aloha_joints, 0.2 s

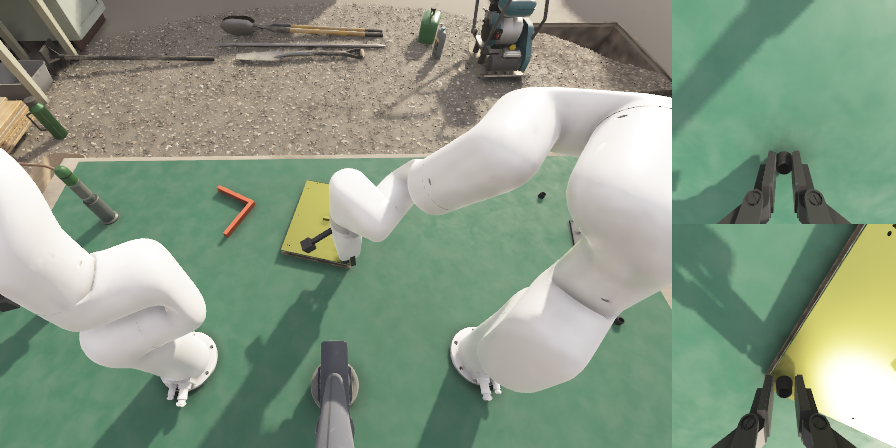R joints 42 4 8 146 -1 30 -54, 306 -32 54, 0 0 -100, 96 27 0, 22. L joints -25 8 -42 146 12 28 -62, 197 691 41, 0 0 -100, 28 -96 0, 16. Camera -90 -1 795, 55 -1 -84, -2 -100 0
[-0.442, 0.136, -0.741, 2.553, 0.201, 0.495, -1.079, 0.18, 0.737, 0.062, 0.143, 2.552, -0.019, 0.525, -0.950, 0.25]

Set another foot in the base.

[-0.409, 0.037, -0.784, 2.562, 0.055, 0.555, -0.962, 0.00, 0.736, 0.060, 0.142, 2.550, -0.018, 0.527, -0.952, 0.34]
